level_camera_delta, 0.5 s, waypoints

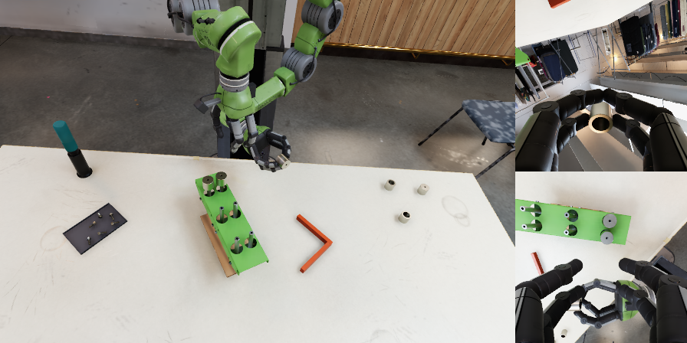R -23 516 560, 0 100 0, -58 0 81, 41, tips 18 -29 147, 18 29 146, -18 29 147, -18 -29 147. L 107 624 588, 57 -4 -82, 76 -33 55, 0, tips 18 8 142, 18 -4 140, -18 -20 146, -18 20 146. Base. Camera 1591, 5 75 66, 100 -7 0

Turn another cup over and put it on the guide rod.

R516478493500397500501t500500500i500500500m500500500r500500500 L423458493488499430500t500496498i500506497m500525489r500476489 B500500500
